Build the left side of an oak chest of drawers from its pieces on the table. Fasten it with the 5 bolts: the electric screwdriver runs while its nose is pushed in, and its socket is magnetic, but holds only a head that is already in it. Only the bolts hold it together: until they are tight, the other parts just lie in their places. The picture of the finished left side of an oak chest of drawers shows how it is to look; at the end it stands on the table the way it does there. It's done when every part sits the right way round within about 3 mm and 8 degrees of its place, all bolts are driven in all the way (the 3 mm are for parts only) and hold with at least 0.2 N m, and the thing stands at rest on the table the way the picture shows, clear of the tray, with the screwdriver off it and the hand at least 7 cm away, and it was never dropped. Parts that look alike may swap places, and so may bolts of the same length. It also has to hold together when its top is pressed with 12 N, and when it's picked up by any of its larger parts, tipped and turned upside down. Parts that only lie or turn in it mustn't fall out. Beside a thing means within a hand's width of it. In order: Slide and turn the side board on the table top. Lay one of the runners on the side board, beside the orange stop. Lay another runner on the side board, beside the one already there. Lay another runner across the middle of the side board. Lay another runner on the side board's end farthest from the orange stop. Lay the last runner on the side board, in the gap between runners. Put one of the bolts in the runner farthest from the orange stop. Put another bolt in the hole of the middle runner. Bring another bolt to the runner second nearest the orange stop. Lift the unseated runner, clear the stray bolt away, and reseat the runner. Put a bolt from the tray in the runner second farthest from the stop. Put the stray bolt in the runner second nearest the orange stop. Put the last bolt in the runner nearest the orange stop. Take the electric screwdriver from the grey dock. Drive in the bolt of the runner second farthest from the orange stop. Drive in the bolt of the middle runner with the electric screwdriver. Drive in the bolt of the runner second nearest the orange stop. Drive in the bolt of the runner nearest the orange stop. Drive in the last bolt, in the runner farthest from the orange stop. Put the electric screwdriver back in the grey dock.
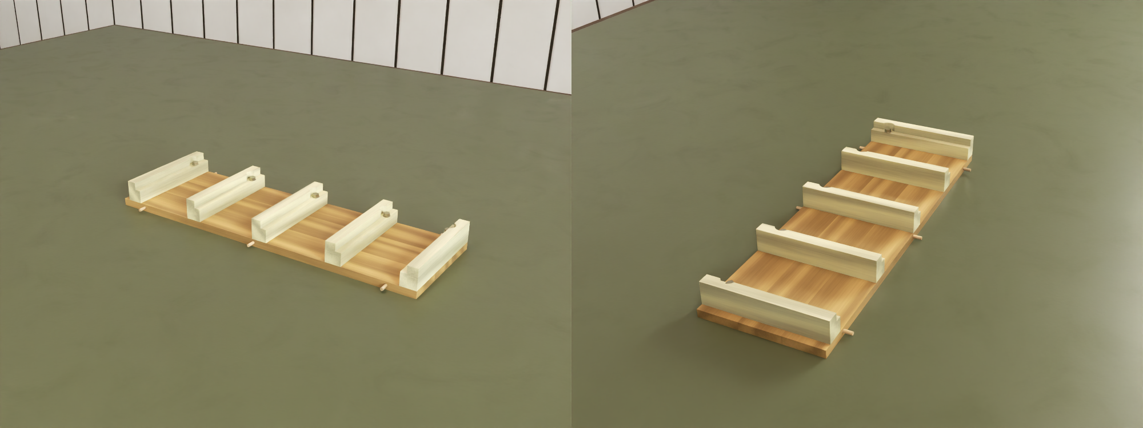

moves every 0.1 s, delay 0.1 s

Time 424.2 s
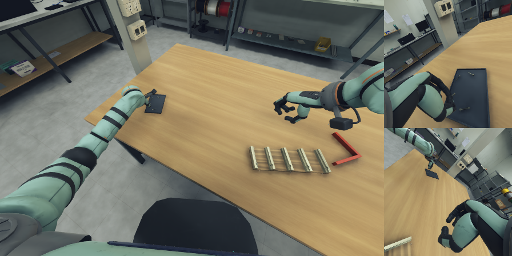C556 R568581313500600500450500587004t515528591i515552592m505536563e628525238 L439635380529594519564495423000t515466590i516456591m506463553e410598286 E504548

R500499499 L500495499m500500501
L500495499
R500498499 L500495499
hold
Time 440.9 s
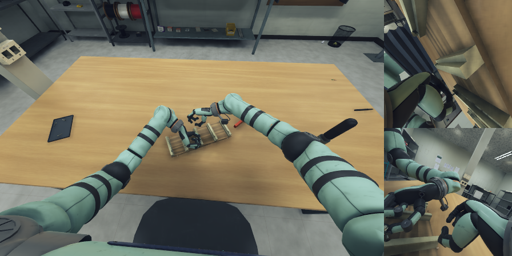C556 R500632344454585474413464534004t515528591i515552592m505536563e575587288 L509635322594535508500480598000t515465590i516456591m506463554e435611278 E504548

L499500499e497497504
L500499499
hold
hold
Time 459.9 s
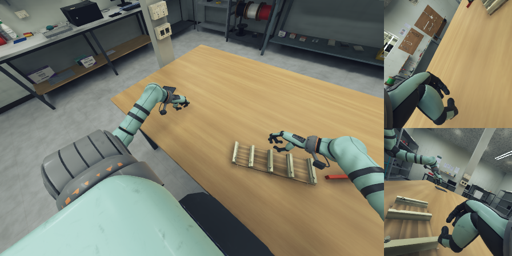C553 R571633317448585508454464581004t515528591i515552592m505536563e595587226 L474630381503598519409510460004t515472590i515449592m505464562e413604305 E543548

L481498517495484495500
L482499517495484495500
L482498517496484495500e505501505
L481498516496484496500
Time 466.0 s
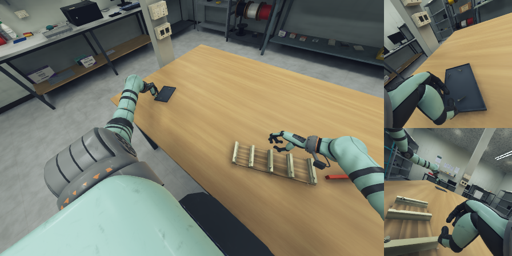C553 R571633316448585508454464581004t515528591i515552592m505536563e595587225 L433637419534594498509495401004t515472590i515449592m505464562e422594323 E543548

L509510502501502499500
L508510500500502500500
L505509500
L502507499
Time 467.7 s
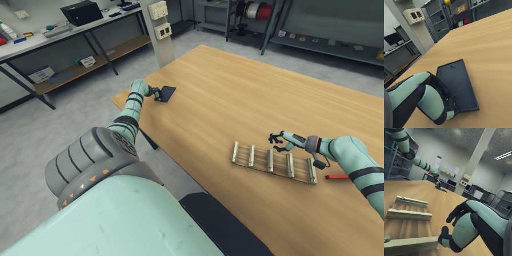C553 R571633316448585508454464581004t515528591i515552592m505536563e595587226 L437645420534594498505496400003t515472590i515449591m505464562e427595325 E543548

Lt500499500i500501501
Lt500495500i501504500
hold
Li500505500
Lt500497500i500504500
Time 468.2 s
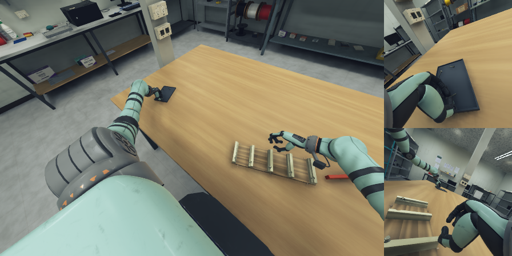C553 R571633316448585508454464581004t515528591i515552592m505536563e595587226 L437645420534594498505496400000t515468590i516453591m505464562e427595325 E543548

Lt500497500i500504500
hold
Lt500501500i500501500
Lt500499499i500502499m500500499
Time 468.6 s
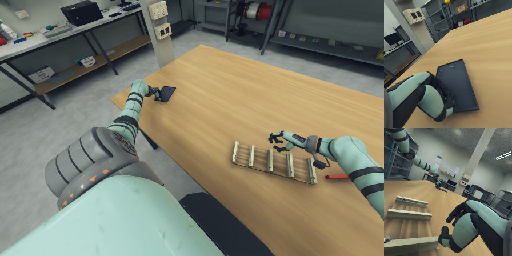C553 R571633317448585508454464581004t515528591i515552592m505536563e595587226 L437645420534594498505495400000t515467590i516455591m505464562e427595325 E543548

L501500499t500498498m500500497
Li500503499
L500500498t500497499m500500497
Lm500500497
hold
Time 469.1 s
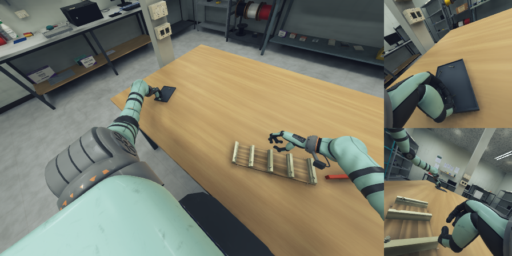C553 R571633317448585508454464581004t515528591i515552592m505536563e595587226 L437645420534594498505496400000t515467590i516456591m505464559e427594325 E543548

Lm500500497
hold
L500499498m500500498
Lm500499498
L500496498
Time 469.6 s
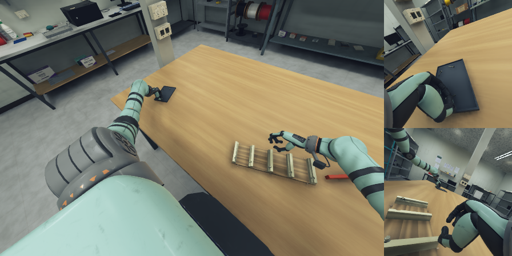C553 R571633316448585508454464581004t515528591i515552592m505536563e595587226 L437645420534594498505495400000t515467590i516456591m505463555e427594325 E543548

L499493498
L497489498t501496498i501504498
L494486498
L492485497
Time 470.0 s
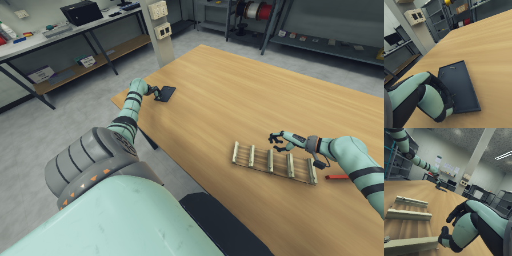C553 R571633316448585508454464581004t515528591i515552592m505536563e595587225 L436642420534594497505495400000t515467590i516456591m505463554e426594324 E543548

L492484496
L493487497
L495491498
L498494499
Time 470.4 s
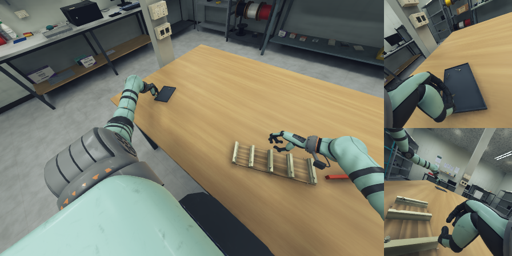C553 R571633316448585508454464581004t515528591i515552592m505536563e595587226 L433637419534594497505495400000t515467590i516456591m505463554e422593324 E543548

hold
hold
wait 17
Lt501497499
hold
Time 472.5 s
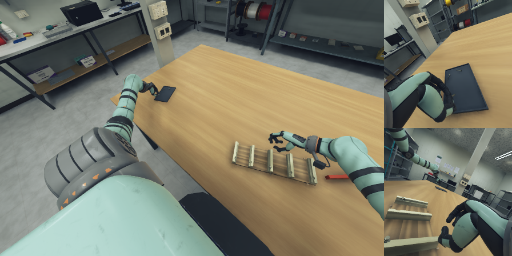C553 R571633316448585508454464581004t515528591i515552592m505536563e595587225 L433637419534594497505495400000t515467590i516456591m505463554e422593324 E543548

hold
Lt500496498
hold
hold
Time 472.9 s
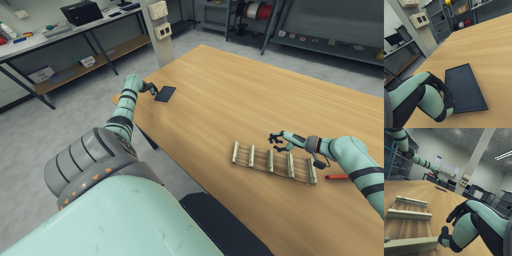C553 R571633316448585508454464581004t515528591i515552592m505536563e595587225 L433637419534594497505495400000t515467590i516457591m505463554e422593324 E543548

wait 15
E499500
E488500
E462500
E428500
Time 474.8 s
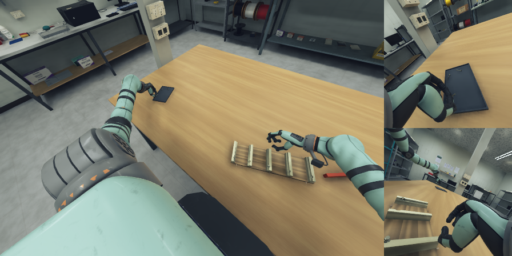C553 R569633318448585507452464580004t515528591i515552592m505536563e595587228 L427636418534594498508495400000t515467590i516457591m505463554e420593322 E542548

E398500
E382500
E382500
E401500
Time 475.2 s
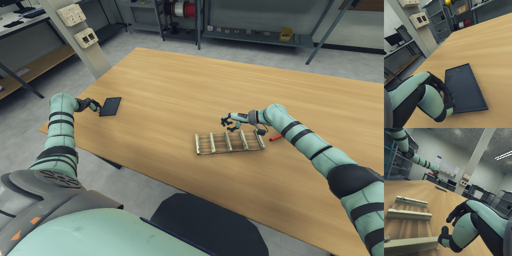C556 R525632340450585484423464553004t515528591i515552592m505536563e587587269 L355636371532594513549495413000t515467590i516457591m505463554e388592281 E517548

E434500
hold
hold
hold
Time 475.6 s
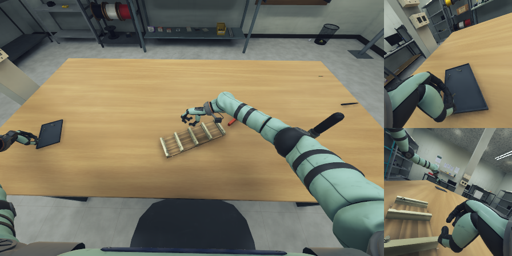C556 R493632343456585471411464529004t515528591i515552592m505536563e572587293 L321636325527594521572495430000t515467590i516457591m505463554e379592248 E500548

Lt501496498
hold
hold
hold
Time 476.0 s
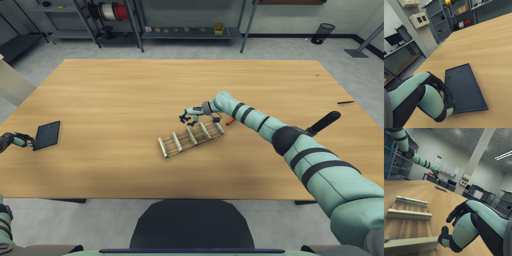C556 R492632343456585470411464528004t515528591i515552592m505536563e572587293 L321636324527594521572495431000t515467590i516457591m505463554e378592247 E500548

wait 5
L502497498500501500500
L504497498
L509497499501503500500
R502498500 L515496499501505500500
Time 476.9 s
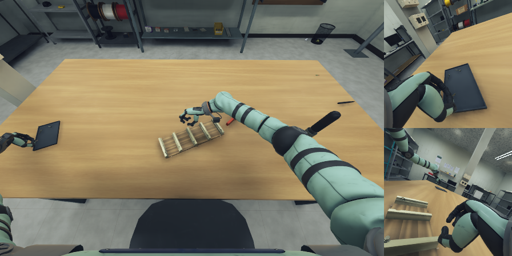C556 R492632343456585470411464528004t515528591i515552592m505536563e572587293 L322636324527594521570496429000t516467590i516457591m505463554e379593246 E500548

L521495499500507500500e501504490
R503498499 L526494499500510500500
R503498499 L531494500500512499500
R503497499501501500500 L536495501500513499500
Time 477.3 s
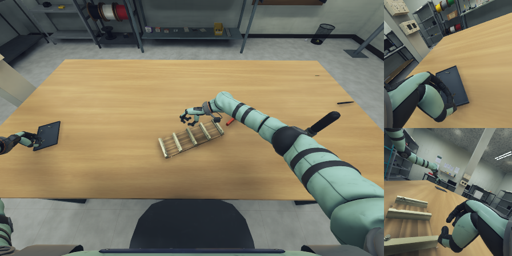C556 R493632344456585470411464528004t515528591i515552592m505536563e572587293 L331635323529594518562496422000t516467590i516457591m505463554e379595241 E500548

R503497500 L538494501500514500500
R504498500 L538493501500514500500
R504498499500501500500 L537493500500514499500
R504498499 L537493500500514499500
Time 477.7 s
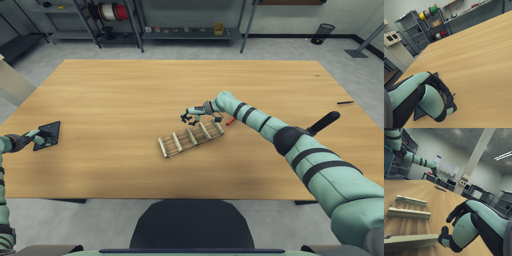C556 R494632344456585472411464529004t515528591i515552592m505536563e573587293 L348633324531594511545496411000t516467590i516457591m505463554e381599236 E500548

R504497500 L538494500500515499500e505506497
R504497500 L539493500500515499500
R504498500501501500500 L539493499500514499500m500500501
R504497499 L538493499500514499500
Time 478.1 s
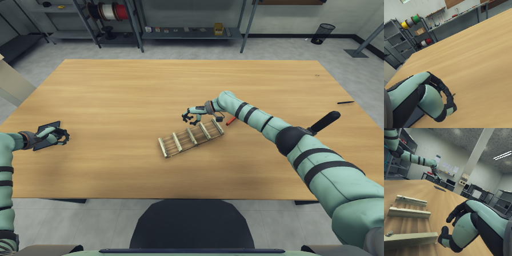C556 R496631345456585472412464529004t515528591i515552592m505536563e574586293 L364630323533594504524495403000t516467590i516457591m505463554e383601233 E500548

R504497499 L538493500500514499500
R503498499 L539493500500514499500e503503504
R503498500 L539493500500515499500
R504497500501501500500 L539494501500515499500
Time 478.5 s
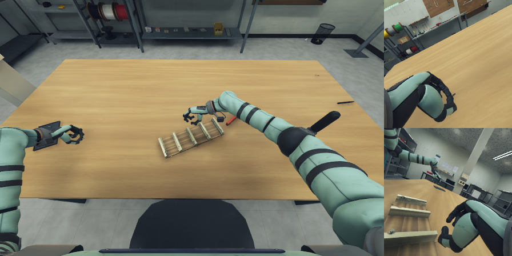C556 R497631345456585473412464530004t515528591i515552592m505536563e576586293 L381628323534594497503495400000t516467590i516457591m505463555e384602232 E500548

R504497500 L539494501500514499500
R504497499 L539494501500514499500
R504497499 L538494501500514500500e504503511
R503498499500501499500 L538493501500514500500
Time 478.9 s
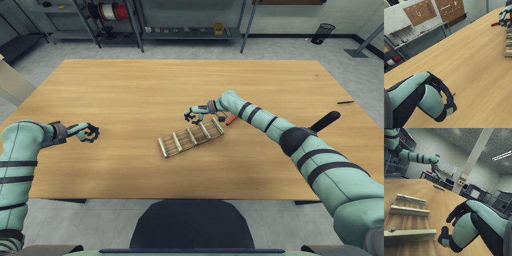C556 R498630345456586474412464530004t515528591i515552592m505536563e577586292 L400626323532594488479495402000t516467590i516457591m505463555e385603235 E500548

R503498500 L539493501500514499500
R504498500 L538493500500514499500
R504498499 L538494500500515499500e505502516
R504498499 L539494500500515499500
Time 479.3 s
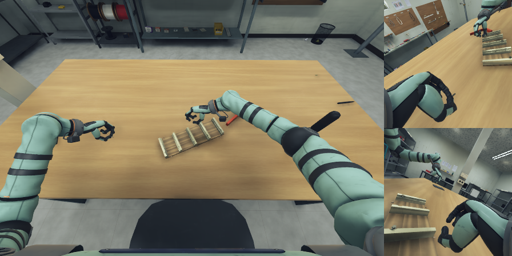C556 R499630345456586474412464531004t515528591i515552592m505536563e578586292 L417624323529594482459495409000t516467590i516457591m505463555e386603241 E500548

R504498499501501500500 L540496500500514500500
R504498499 L540498500500514500500e510504520
R504498500 L539498500500514499500
R504498500 L538497500500514499500t500496498
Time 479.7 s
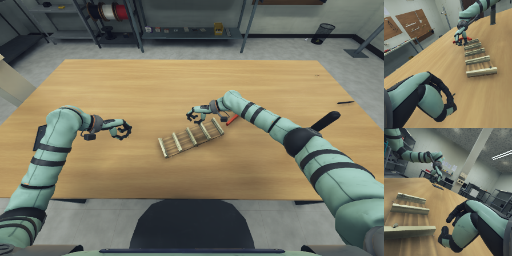C556 R501630345456586475412464532004t515528591i515552592m505536563e579586292 L432624323525594476442495419000t516467590i516457591m505463555e389604247 E500548

R504498500 L537496499501513500500
R503498499501501500500 L538495499501513500500e514503522
R503498499 L538495500500514499500
R503498500 L538496500500514499500
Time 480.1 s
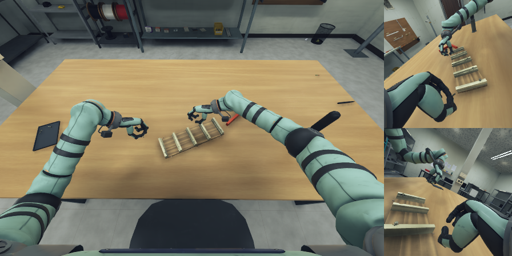C556 R502630346456587476412464532004t515528591i515552592m505536563e580586291 L449623322519594472426495433000t516467590i516457591m505463555e394604256 E500548

R503498500 L538497500500514500500e520501525
R503498499500501500500 L539497500500514500500
R504498499 L539497499500513500500
R504498499 L538497499500513499500
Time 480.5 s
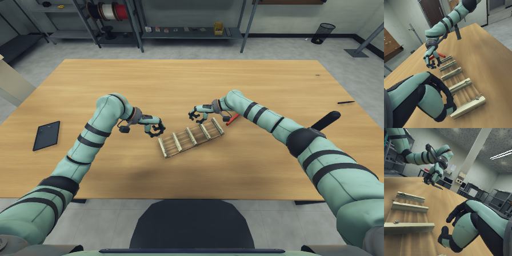C556 R503630346456587477413464533004t515528591i515552592m505536563e581586291 L466622322513594468413495451000t516467590i516457591m505463555e402604267 E500548

R503498499501500500500 L537497499500514499500e527499522
R503498500501501500500 L537497500501514500500
R503497500 L538496500501513500500
R503497499 L538496499500513500500
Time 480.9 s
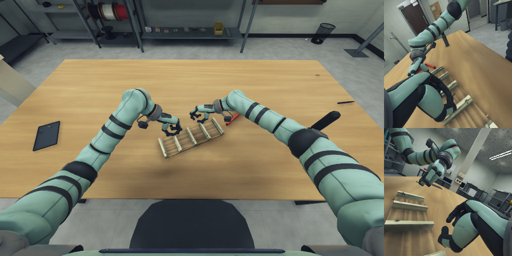C556 R505630346456587478413464533004t515528591i515552592m505536563e582586290 L482621322505594466405495470000t516467590i516457591m505463555e413603277 E500548

R503498499 L536496499501513499500e532495518
R503498500 L533497499502513498500
R503498500501501499500 L529497500504513498500
R503498499 L524498500506513497500
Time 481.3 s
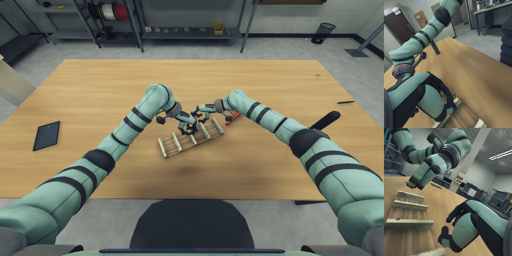C556 R506629347456587478413464534004t515528591i515552592m505536563e583585290 L498621322500594467400496491000t516467590i516457591m505463555e426601285 E500548

R502499499 L518499500508513495500
R502499499 L512500500510512493500
R502500499500501500500 L507501500511511492500
R502500499 L504502500512511492500
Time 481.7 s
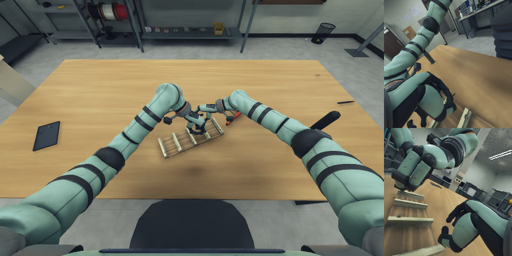C556 R507630347456587479413464535004t515528591i515552592m505536563e584586289 L506621323503598481401506513000t516467590i516457591m505463555e434601285 E500548

R502500499 L503502500512511492500e500504496
R503500500501500500500 L504502500513512492500
R503500500 L503502500512512492500
R503500499500501500500 L503502500512511491500e496502498
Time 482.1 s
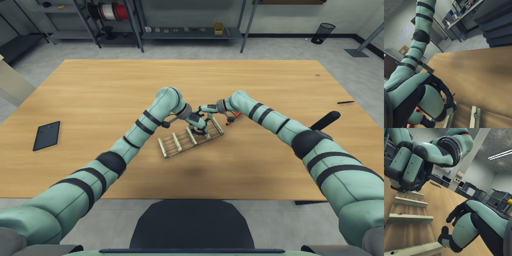C556 R508631347456587480413464534004t515528591i515552592m505536563e585586289 L508623324513599496406513530000t516467590i516457591m505463555e434603284 E500548

R502499499 L503502500512511491500
R502499500 L503502500512512492500
R503499500501500499500 L503503500512512492500
R503499499501501499500 L503503501512512492500e501503496
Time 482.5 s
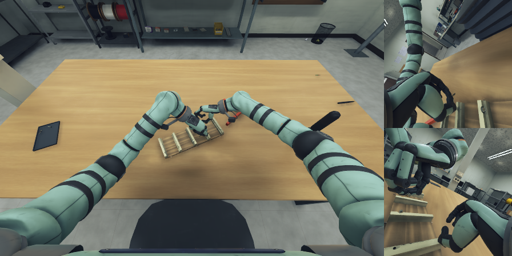C556 R510631347456587480414464535004t515528591i515552592m505536563e585586289 L510624325526596511415518550000t516467590i516457591m505463555e434605282 E500548

R502500499 L503502501512511492500e495499500
R503500500 L502502500512511492500
R503499500 L502503500512512492500
R502499500501501500500 L503503501512512491500e503502498
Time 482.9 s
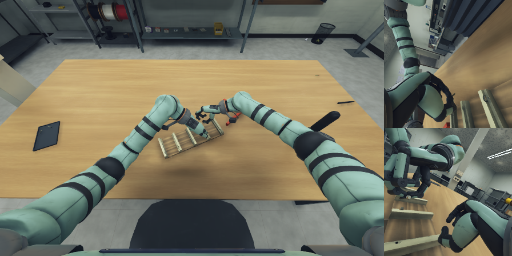C556 R511632348456588481414465536004t515528591i515552592m505536563e586586288 L512626326541589521428517567000t515467590i516457591m505463555e433606280 E500548

R502499499 L504503501512512491500e497499501
R502499499 L503503501513511492500
R502500499 L502502501512511492500
R502500499 L503502501512512492500e500497503
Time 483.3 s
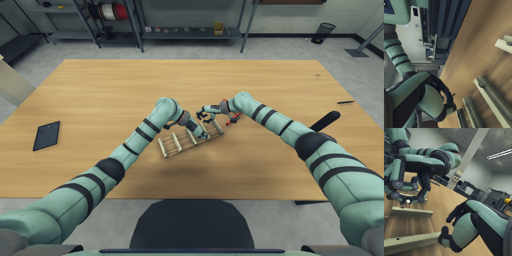C556 R512632348456588482414464536004t515528591i515552592m505536563e587586288 L514627327557577528444512582000t515466590i516457591m505463555e433607279 E500548

R503500500 L503503501512512492500
R502500500501501500500 L502504502512511492500
R502500499 L503504501512511492500e502497504
R503499499 L504503501512512492500e499494507
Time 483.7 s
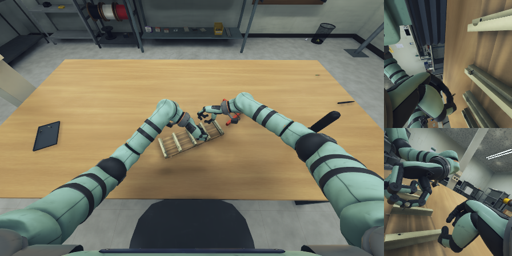C556 R514633348456588483414464537004t515528591i515552592m505536563e587587287 L516629328573562529463501593000t515466590i516457591m505463555e434606280 E500548

R502499500 L503503501513512492500
R502500500500501499500 L503503502512511492500e503495506
R502499499 L503503502511511492500
R502499499 L502502502511510493500
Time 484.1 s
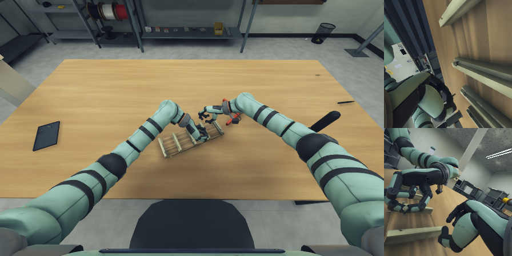C556 R515633348456588483414465538004t515528591i515552592m505536563e588587287 L518631329584549525477489597000t515466590i516457591m505463555e434605282 E500548

R502499499 L502501501510509494500
R502499499 L502501500508507495500
L502501500505505496500
R500499499 L501500500503503498500
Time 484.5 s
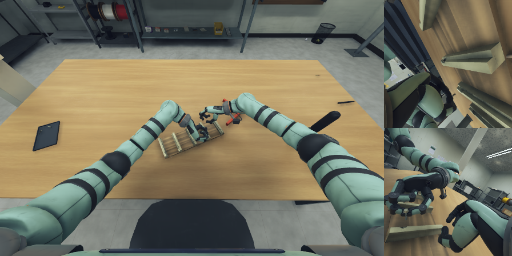C556 R516634349456588483414465538004t515528591i515552592m505536563e588587286 L519632329591537519489478597000t515466590i516457591m505463555e437604283 E500548

R500499499501501500500 L500499500502501499500
R500498499
R500498499500500500500
hold
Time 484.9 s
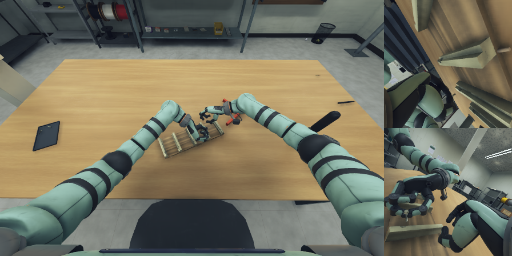C556 R516634349456588484415464538004t515528591i515552592m505536563e588587286 L520632329592535518490476597000t515466590i516457591m505463555e439603283 E500548

hold
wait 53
L499499499499500500500
L499499500498500500500t501497499
L499499500496500499500
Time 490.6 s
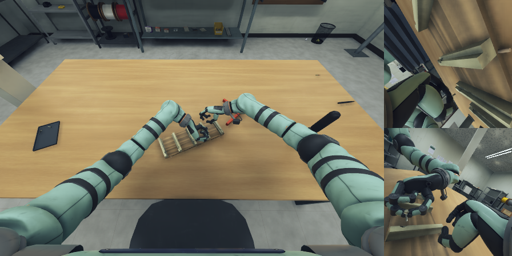C556 R516634349456588484415464538004t515528591i515552592m505536563e588587286 L520632329592536518490477597000t515466590i516457591m505463555e439603283 E500548

L499499499495499499500
L500499499497499500500
L500499499498499500500
hold
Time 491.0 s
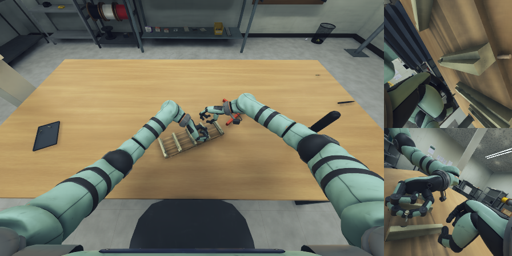C556 R516634349456588484415464538004t515528591i515552592m505536563e588587286 L519632330592536517489482598000t516466590i516457591m505463555e440603284 E500548

hold
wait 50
L499499499
L499500499
L499501498499500499500
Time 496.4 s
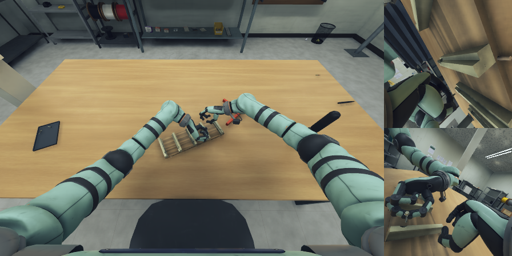C556 R516634349456588484415464538004t515528591i515552592m505536563e588587286 L519633330592536517488483598000t516466590i516457591m505463555e440603284 E500548

L498501498498500499500
L498501499
L499501499499500500500
L500502499
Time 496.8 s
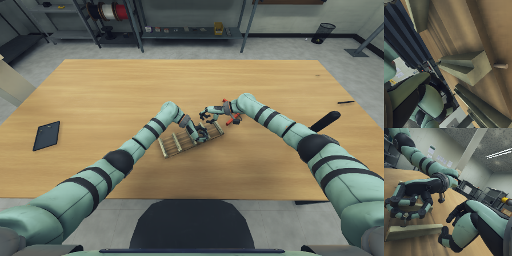C556 R516634349456588484415464538004t515528591i515552592m505536563e588587286 L519634330592536516488485598000t516466590i516457591m505463555e440603284 E500548

L499503498
L499502498
hold
hold
